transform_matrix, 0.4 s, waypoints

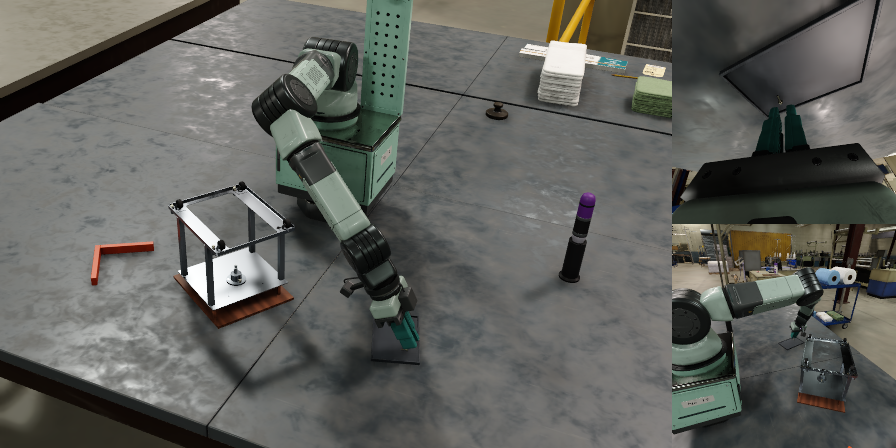R 471 360 34, -10 44 -89, -99 -9 7, 10. Camera 1627 648 1026, -79 -31 -53, -39 92 4
matrix: 0.051 -0.993 -0.105 0.471 -0.896 -0.092 0.435 0.360 -0.442 0.071 -0.894 0.034; gripper: 0.010

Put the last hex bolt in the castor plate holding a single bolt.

matrix: -0.517 -0.854 -0.053 0.471 -0.836 0.490 0.248 0.358 -0.186 0.173 -0.967 0.039
